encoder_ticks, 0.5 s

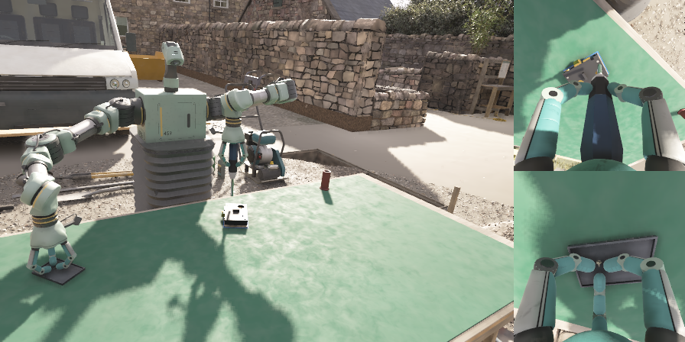R joints 71 54 -75 59 -130 101 150, 549 -511 6, 0 0 -100, 100 4 0, 16, tips 0 -16 132, 14 8 133, -14 8 133. L joints 114 31 -101 116 -104 102 -155, 417 117 210, 0 3 -100, -91 42 1, 26, tips 0 22 144, 18 -10 144, -18 -11 144. Torso joints 281. Base. Camera 1522 -455 650, -80 49 -35, 50 86 7
2861,2666,1194,2715,565,3200,3753,16,0,-16,132,14,8,133,-14,8,133,3341,2404,900,3369,869,3209,288,26,0,22,144,18,-10,144,-18,-11,144,281,0,0,2048

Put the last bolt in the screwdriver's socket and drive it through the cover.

2854,2665,1192,2711,571,3185,3716,16,0,-16,132,13,8,133,-14,8,132,3343,2403,900,3368,870,3211,287,11,-1,-3,130,-15,8,118,14,9,117,281,0,0,2048
